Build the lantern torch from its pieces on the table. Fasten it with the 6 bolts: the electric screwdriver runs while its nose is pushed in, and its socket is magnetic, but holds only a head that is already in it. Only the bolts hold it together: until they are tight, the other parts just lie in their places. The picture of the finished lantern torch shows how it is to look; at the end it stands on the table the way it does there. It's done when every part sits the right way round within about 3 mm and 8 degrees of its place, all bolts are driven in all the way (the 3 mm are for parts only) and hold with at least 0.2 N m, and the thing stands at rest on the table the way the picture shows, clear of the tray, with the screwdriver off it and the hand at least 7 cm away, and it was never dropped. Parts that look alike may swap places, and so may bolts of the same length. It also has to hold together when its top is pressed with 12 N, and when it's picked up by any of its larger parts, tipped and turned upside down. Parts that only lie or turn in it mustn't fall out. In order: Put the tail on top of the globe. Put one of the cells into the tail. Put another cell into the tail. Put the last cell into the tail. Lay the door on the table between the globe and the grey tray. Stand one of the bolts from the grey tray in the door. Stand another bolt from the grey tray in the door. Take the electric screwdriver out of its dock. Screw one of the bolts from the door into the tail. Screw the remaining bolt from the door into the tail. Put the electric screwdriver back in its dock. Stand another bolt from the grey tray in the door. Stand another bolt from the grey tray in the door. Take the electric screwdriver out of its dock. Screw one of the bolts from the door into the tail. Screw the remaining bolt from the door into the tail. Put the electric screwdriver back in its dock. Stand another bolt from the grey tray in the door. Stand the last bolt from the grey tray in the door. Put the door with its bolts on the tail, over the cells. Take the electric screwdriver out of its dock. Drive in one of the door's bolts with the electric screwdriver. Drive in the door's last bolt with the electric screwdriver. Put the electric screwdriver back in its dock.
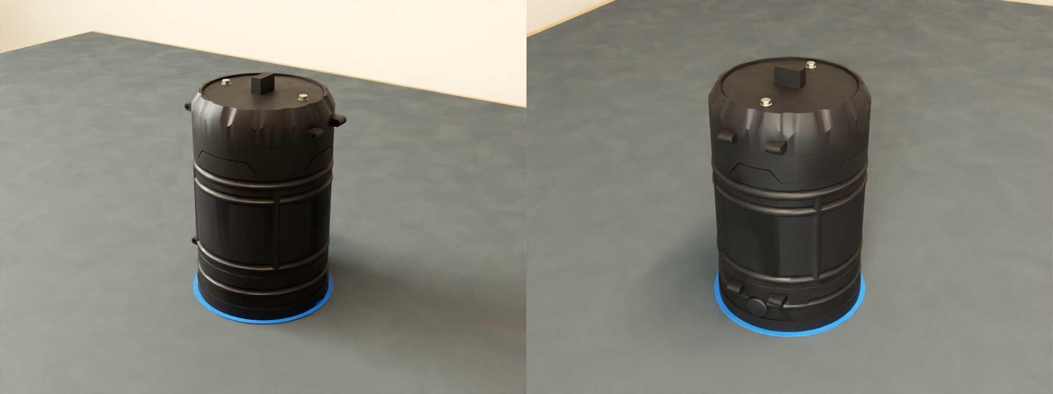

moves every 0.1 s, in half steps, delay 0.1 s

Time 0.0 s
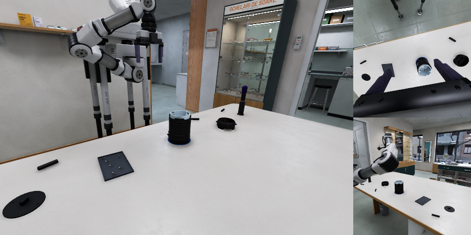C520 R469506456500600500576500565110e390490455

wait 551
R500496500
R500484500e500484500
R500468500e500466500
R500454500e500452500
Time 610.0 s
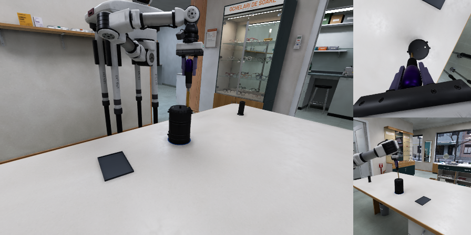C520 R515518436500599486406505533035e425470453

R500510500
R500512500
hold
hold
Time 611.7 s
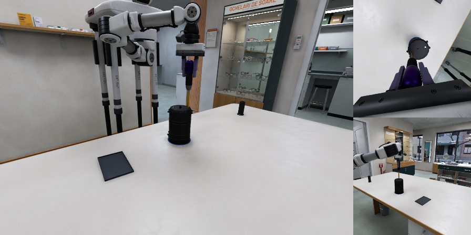C520 R515519431501600500406500533035e428474451

R500508500
hold
hold
hold
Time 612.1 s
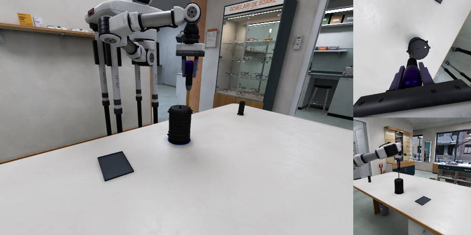C520 R515519431500600500406500533035e428474451

R502508499
hold
R500508500
hold
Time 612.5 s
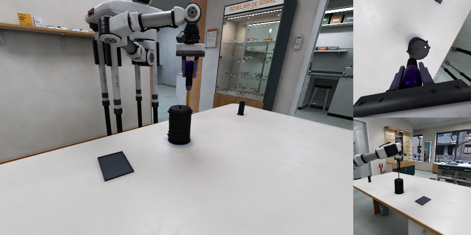C520 R515519431500600500406500533035e428474451

hold
R500508500
hold
hold
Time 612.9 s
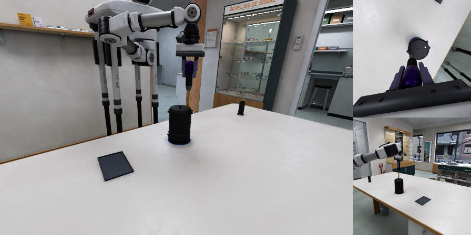C520 R515520431500600500406500533035e428474451

R500508500
hold
R500510497
hold
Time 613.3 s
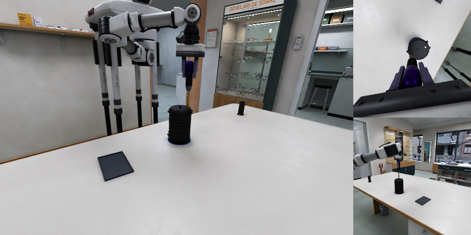C520 R515520431500600500406500533035e428474451

hold
hold
hold
hold
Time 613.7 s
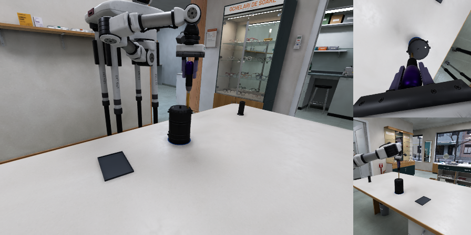C520 R515520431500600500405500533035e428474451

hold
hold
hold
hold
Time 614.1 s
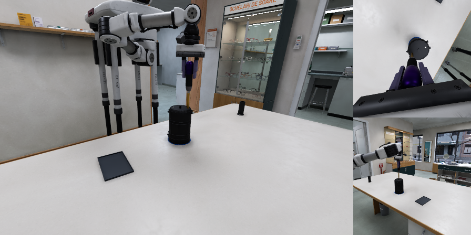C520 R515520431500600500405500533035e428474451

hold
hold
hold
hold
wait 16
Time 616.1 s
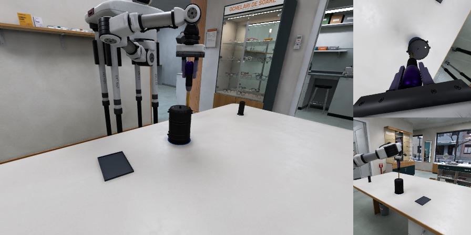C520 R515520431500600500406500533035e428474451

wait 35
R500502500
R499486498
R501468502
R514450514
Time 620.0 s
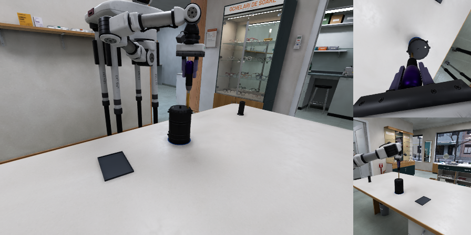C520 R515519431500600500406500533035e428474451

R533442532
R554450554
R568464568
R577476579
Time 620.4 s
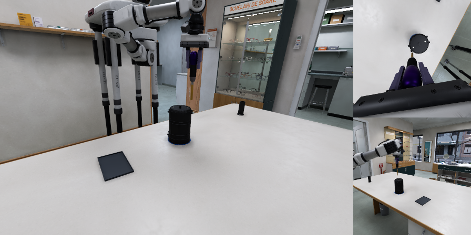C520 R521509437500600500406500533035e433468452

R578484583e571486500
R578492583
R579494580
R577496581
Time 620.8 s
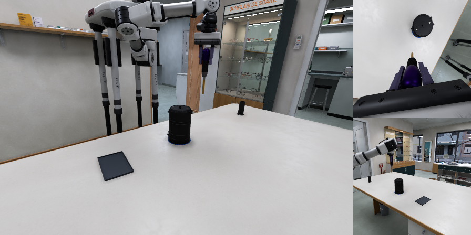C520 R537506453500600500406500533035e448464452

R577498584
R578500586e585498514
R580500584e596520510
R581502583
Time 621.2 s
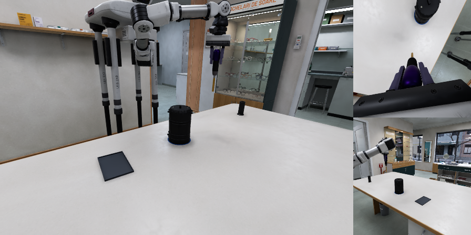C520 R555506472500600500406500533035e470463455

R582502580
R583502579e592502537
R582504577
R582512577
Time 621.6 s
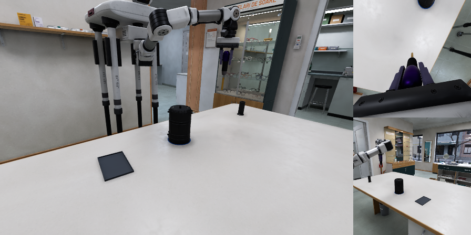C520 R570506487500600500406500533035e485464460

R579516577
R577520579
R576524580
R577528579
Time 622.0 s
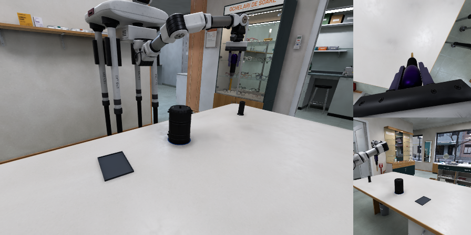C520 R586510503500600500406500533035e503465471

R578530576
R576530574
R576532574
R576532574
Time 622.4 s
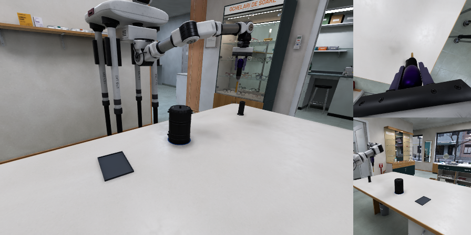C520 R602516518500600500406499533035e519470486

R574534574
R571538571
R564542563
R542546540
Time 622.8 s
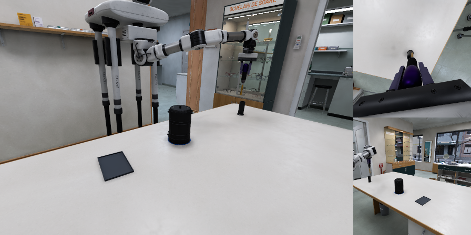C520 R617523534500600500406500533035e532476506

R520540517
R506524500
R502506499
hold
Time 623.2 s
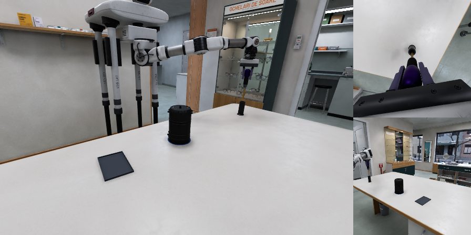C520 R623531539500600500406500533035e536482516

hold
hold
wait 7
R500502500
R499520498
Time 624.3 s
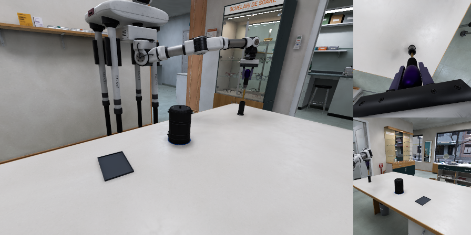C520 R623531539500600500406500533035e536482516

R499540498499500498500
R500562500
R501574502
R500580503
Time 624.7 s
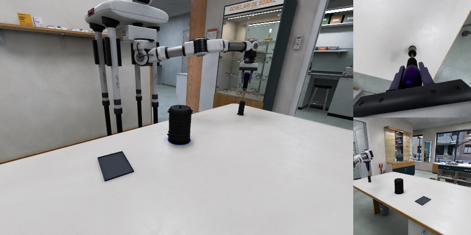C520 R623541539501600500406501533035e536487513

R498576501
R500560500
R500542500
R500526500
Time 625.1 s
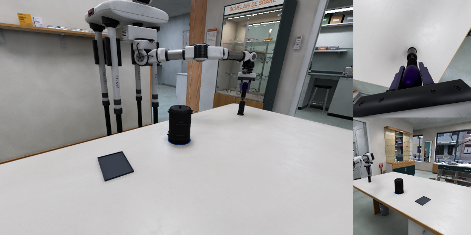C520 R623555539501600500406501533035e536493511

R497518500
R499510498
hold
hold
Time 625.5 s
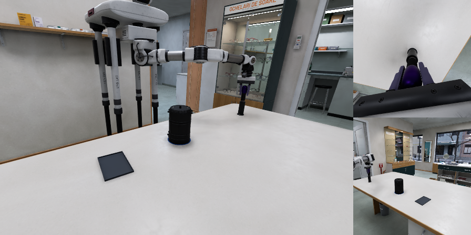C520 R622559539501600500406501533035e536494511

hold
hold
R498502501500500500521
hold
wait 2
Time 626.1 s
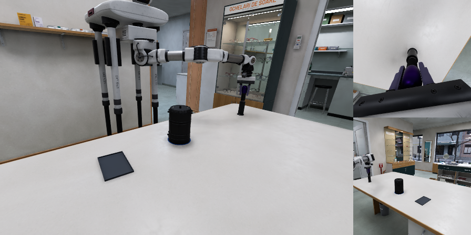C520 R622559539502600500406502533035e536494511

hold
hold
hold
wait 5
R500494500
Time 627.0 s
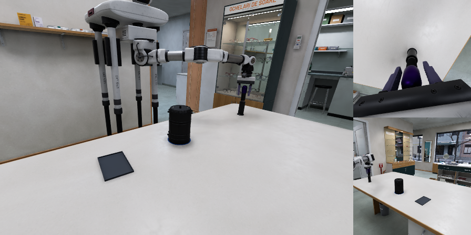C520 R622559539501600500406501533056e536495511

R500476500
R500454500
R500430497
R500414497
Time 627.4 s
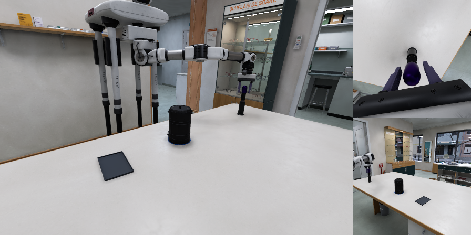C520 R622553539501600500406501533056e536492511

R499406498
R497414500
R497434500
R500458500
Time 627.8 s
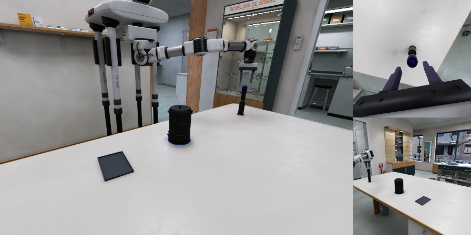C520 R622534539501600500406501533056e535483513

hold
R500496500
hold
R500500500
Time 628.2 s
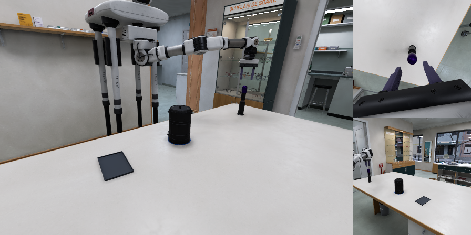C520 R622531539501600500406501533056e535482514

hold
hold
hold
hold
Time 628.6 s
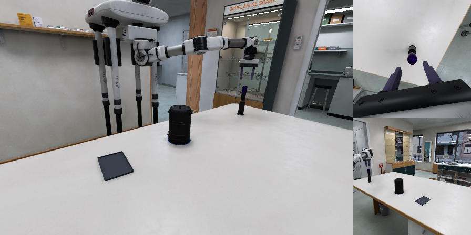C520 R622531539501600500406501533056e535481514

hold
hold
hold
hold
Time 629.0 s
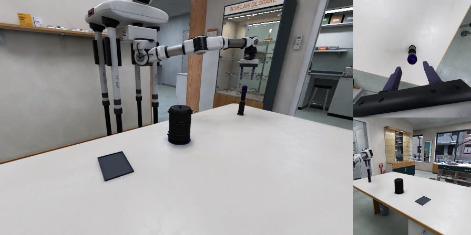C520 R622531539501600500406501533056e535481514

done
